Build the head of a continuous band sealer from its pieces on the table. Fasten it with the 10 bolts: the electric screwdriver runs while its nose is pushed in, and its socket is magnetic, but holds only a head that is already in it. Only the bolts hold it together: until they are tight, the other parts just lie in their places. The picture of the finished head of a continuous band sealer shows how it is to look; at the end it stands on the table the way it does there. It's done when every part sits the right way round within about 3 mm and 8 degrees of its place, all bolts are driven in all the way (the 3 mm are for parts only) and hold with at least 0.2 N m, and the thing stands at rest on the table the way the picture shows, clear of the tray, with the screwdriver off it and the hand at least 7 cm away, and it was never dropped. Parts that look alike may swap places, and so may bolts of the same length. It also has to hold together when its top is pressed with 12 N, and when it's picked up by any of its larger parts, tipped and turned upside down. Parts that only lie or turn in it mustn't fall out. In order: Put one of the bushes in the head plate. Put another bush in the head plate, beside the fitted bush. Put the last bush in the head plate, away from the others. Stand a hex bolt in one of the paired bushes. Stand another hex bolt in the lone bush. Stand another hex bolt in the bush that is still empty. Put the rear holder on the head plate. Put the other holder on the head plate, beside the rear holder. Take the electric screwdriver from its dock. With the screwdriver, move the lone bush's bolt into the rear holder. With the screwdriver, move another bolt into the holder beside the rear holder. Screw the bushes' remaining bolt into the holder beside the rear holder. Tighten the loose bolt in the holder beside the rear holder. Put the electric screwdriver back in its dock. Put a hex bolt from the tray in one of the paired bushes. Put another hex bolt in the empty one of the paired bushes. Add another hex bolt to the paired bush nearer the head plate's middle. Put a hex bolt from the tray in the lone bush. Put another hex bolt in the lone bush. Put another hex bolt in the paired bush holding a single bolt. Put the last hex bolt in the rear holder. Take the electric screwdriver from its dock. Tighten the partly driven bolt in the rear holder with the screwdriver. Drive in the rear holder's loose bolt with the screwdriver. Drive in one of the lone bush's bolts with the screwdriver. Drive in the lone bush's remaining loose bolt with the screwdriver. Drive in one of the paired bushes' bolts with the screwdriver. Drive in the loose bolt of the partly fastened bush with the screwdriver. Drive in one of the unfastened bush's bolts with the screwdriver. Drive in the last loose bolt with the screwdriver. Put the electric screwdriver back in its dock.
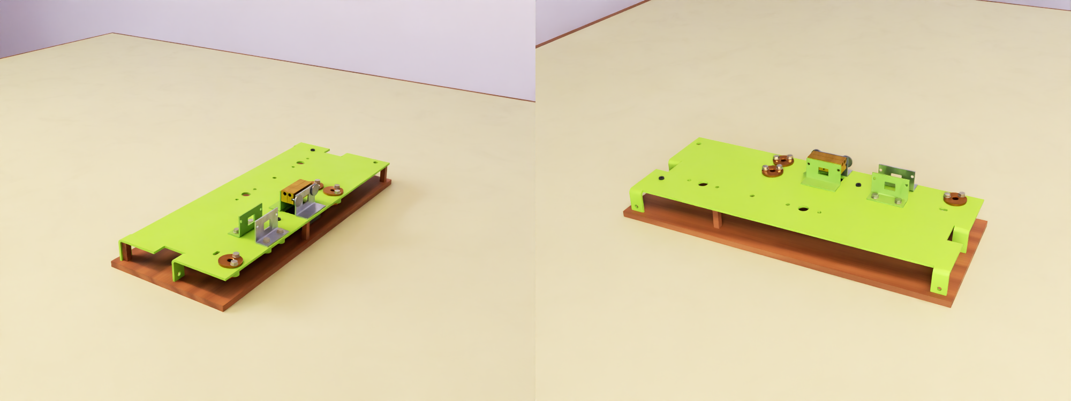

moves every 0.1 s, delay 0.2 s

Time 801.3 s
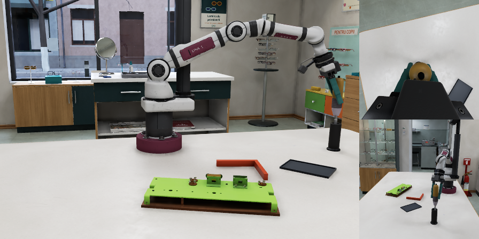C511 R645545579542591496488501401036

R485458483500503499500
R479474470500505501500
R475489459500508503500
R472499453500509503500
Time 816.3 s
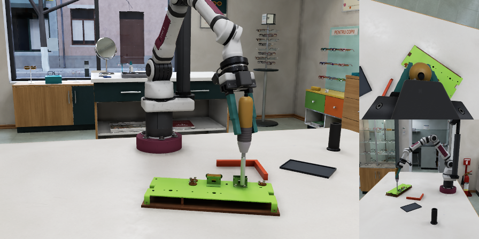C511 R540552464515592464408500462036

R499501500
R500501500
R500502500
hold
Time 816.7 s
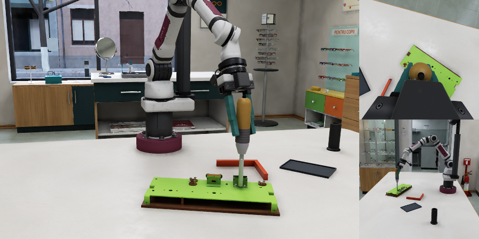C511 R540552464515592464408500462036

R500501500
hold
R500501500
hold
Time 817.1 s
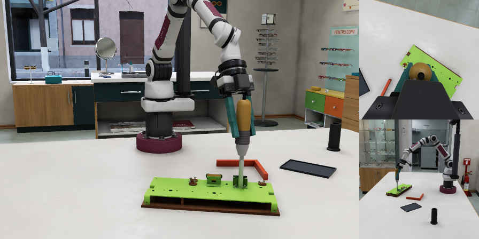C511 R540553464515592464408500462036

hold
R500499500
hold
R500497500
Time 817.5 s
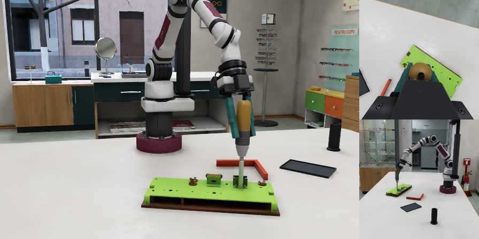C511 R540553464515592464408500462036

R500495500
R501494500
R502495500
R503496500
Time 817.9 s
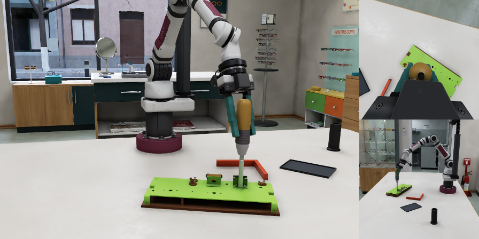C511 R540553464515592464408500462036

R505497501
R506498502
R505500502
R503500502
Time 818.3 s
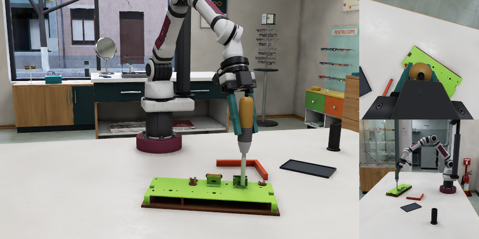C511 R542551464515592464408500462036

hold
R501499501
R501499501
hold
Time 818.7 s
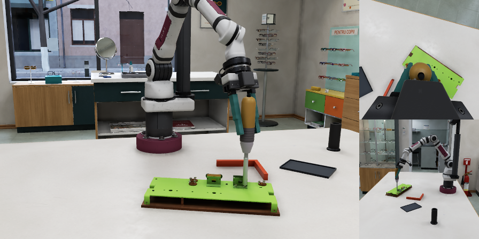C511 R543552465515592464408500462036

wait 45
R499499501
hold
R499501501
R499502501
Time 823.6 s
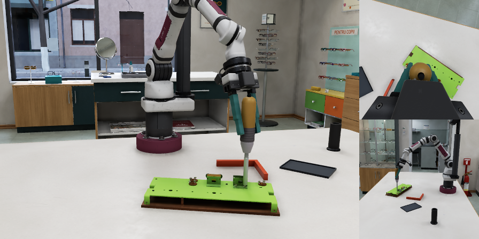C511 R543552465515592464408500462036

R500503501
R500504501
R501505500
R500505500
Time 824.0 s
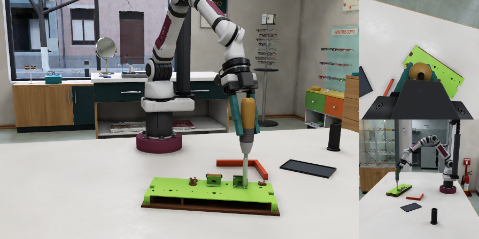C511 R543552465515592464408500462036

hold
R500504501
hold
R500504500
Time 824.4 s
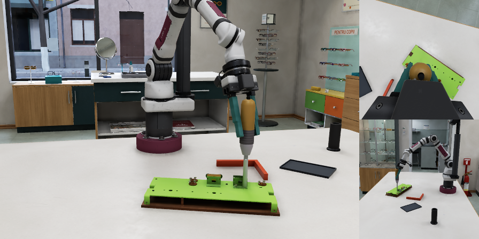C511 R543553465515592464408500462036

hold
R500504501
R500504501
R500504500
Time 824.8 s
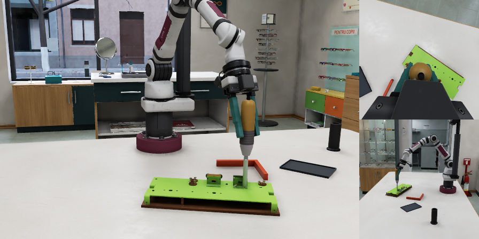C511 R543554465515592464408500462036

R500505500
hold
hold
R500503500
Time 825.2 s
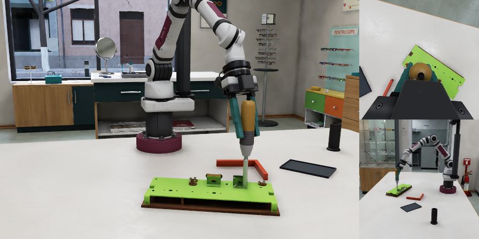C511 R543554465515592464408500462036

R499503500
hold
hold
hold
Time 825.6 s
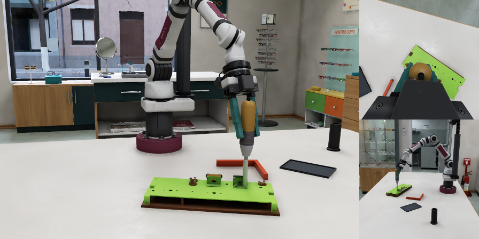C511 R543554465515592464408500461036

hold
R499504500
R499503501
hold
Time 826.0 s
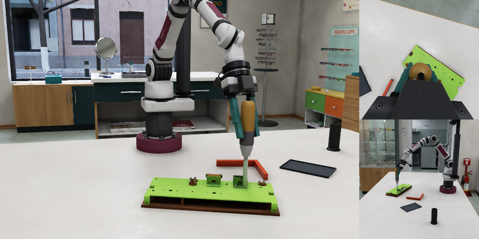C511 R543554465515592464408500461036

hold
hold
hold
hold
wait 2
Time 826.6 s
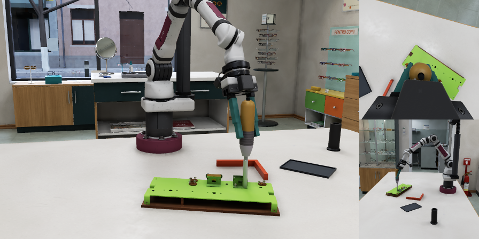C511 R543554466515592464408500461036

hold
hold
hold
hold
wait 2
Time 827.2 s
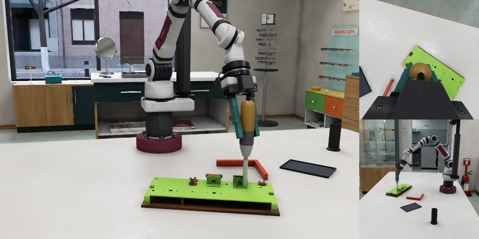C511 R543554466515592464408500461036

hold
hold
hold
hold
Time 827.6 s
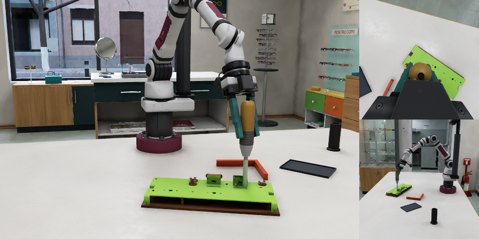C511 R543554466515592464408500461036

hold
hold
hold
hold
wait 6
